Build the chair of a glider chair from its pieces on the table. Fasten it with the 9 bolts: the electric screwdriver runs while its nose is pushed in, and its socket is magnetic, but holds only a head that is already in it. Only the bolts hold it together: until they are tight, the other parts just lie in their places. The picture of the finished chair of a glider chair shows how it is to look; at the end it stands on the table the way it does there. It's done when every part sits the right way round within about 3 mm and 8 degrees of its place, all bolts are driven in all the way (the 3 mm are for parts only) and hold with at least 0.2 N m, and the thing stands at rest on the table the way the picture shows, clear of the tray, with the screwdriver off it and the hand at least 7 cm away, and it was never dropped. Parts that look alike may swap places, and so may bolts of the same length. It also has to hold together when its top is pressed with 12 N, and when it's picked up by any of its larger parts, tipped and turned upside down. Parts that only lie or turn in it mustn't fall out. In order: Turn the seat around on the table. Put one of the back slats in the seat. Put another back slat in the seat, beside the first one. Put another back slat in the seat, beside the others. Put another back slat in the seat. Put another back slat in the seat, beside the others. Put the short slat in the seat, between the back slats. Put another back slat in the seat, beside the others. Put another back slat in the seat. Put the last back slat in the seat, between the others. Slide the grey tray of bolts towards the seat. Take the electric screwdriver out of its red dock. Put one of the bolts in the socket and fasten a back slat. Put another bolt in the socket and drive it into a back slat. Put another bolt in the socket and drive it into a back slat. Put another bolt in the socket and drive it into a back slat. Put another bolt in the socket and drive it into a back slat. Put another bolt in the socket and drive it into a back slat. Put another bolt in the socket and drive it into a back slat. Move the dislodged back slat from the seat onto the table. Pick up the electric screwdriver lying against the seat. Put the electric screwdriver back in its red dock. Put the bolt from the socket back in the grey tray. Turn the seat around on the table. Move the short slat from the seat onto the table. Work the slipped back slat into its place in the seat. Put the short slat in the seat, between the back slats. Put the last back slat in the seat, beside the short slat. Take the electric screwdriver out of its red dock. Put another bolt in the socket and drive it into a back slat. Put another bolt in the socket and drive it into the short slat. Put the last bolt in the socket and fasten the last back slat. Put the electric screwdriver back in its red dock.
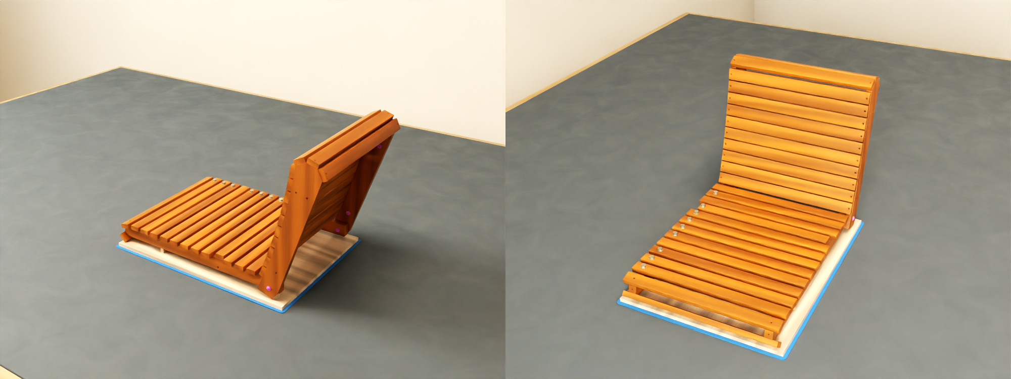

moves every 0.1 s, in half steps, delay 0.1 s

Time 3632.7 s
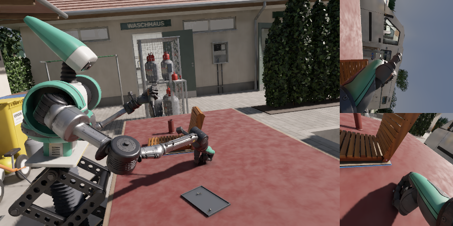C513 R525623500475595519561500580000t518541604i519555606m506543571r491540563l479539557e460570417 L474535589537426444409482463000t567405579i522452581m505455579r488458578l470450579e360597577

Rm500500497r500500497
Rt501503499m500500497r500500497l500501498
Rm500500497
Rt501504499m500500497r499501498l500501498
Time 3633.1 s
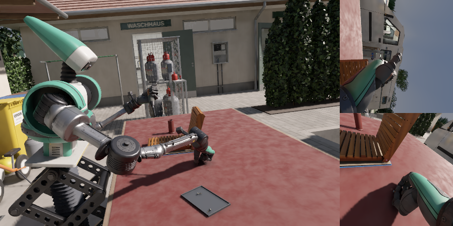C513 R525623500475595519561499580000t518541604i519554606m506543567r491540559l479539554e460570417 L474535589537426444409482463000t567405579i522452581m505455579r488458578l470450579e360597577

R500498500i500497499r499501498
R500494500t500504499m500501498l500501499
R500490500i501496498r500501499l500501499
R500486500i501495498m500501499
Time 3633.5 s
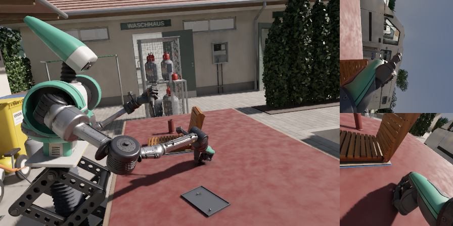C513 R525622500475595519561500580000t518541605i519554607m506543564r490541557l479540552e460570417 L474535589537426444409482463000t567405579i522452581m505455579r488458578l470450579e360597577

R500482500t500504498m500501499r500501499l500501499
R498482499r500501499
R498482499
R498488499r500501499
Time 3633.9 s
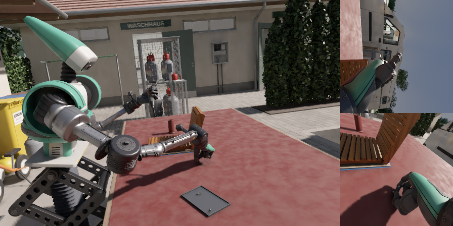C513 R525619500476595519561499580000t518541605i519554607m506545563r490542556l478542551e460569416 L474535589537426444409482463000t567405579i522452581m505455579r488458578l470450579e360597577

hold
hold
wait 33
Rt501506497i501495497
R500492500t501511494i502490494m500500501r500500501l500500501 L496500488502500497500
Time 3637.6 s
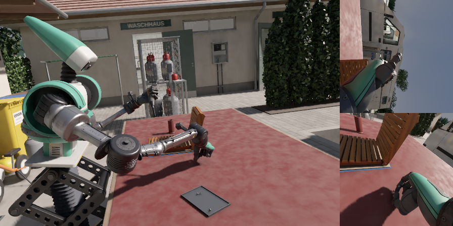C513 R525618500475595519561500580000t518541605i519554607m506545563r490543556l478542551e460569416 L474535589537426444409482463000t567405579i522452581m505455579r488458578l470450579e360597577

R500484500t502516489i503485489 L490502472505500492500
R496474499498498503500 L484504451509502487500
R488470497498496506500t503517489i504484489 L480506439512502482500
R478468497498492513500m500500499r500500499 L476510424514502478500r500501497
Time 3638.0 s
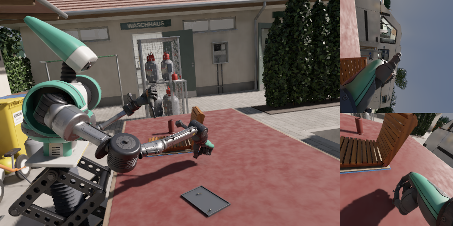C513 R524615500474595518560501580000t518542605i519554607m506545563r490543557l478542551e461568416 L471536583532426441408490463000t567405579i522452581m505455579r488458578l470450579e360599572

R467470495500490519500 L472512412518502473500
R457468496500488526500 L470514404520504473500e503512423
R451468494499486528500l501500499 L468514403521504471500m500500496r500501496
R448468495499484531500 L465514403521504471500e496500437
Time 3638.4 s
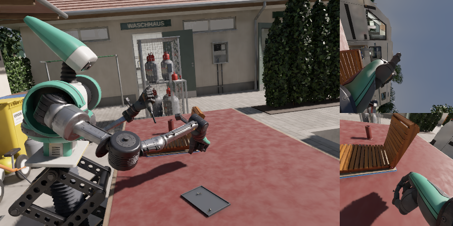C513 R517608499460590516554509584000t518542606i519554608m506545562r490543556l478542551e461566415 L465540565518429432407510465000t567405579i522452581m505456579r488458578l471450579e361603556

R446470495498484532500 L465514403520502470500e487496461
R447472497498484532500 L466514402521502471500m500500495l501501499e480492487
R449472498497484529500 L466514402521504471500e479492503
R453472498499486528500 L466514402522504469500e486494507
